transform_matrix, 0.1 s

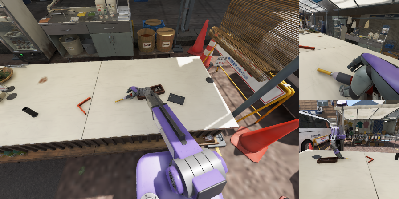R 701 290 819, -1 55 -84, 90 37 23, 54, tips 15 13 122, 21 82 123, 4 82 123, -12 83 120, -28 84 106. Base. Head -5 54. Camera 29 165 1653, 58 -5 -81, -9 -100 0
matrix: -0.432 0.902 -0.008 0.701 0.753 0.365 0.548 0.290 0.497 0.231 -0.837 0.819; gripper: 0.054; thumb: 0.015 0.013 0.122; index: 0.021 0.082 0.123; middle: 0.004 0.082 0.123; ring: -0.012 0.083 0.120; little: -0.028 0.084 0.106
base: 0.000 0.000 0.000
head: -0.088 0.942

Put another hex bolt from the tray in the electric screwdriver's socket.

matrix: -0.432 0.902 -0.008 0.700 0.752 0.365 0.549 0.290 0.498 0.231 -0.836 0.841; little: -0.028 0.083 0.106
